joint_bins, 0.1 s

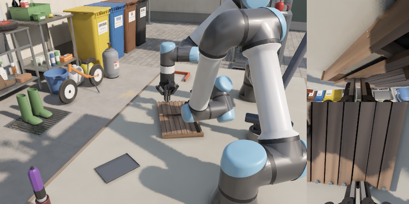R joints 17 15 120 135 90 -105, 487 -144 815, 0 0 -100, 84 54 0, 5. L joints 55 35 126 205 108 18, 360 -106 811, 64 -37 -68, 50 87 0, 8. Camera 72 1046 1454, 34 -82 -47, -93 -38 -2

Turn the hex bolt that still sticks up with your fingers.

128 128 128 128 128 128 0 128 128 128 128 128 128 25
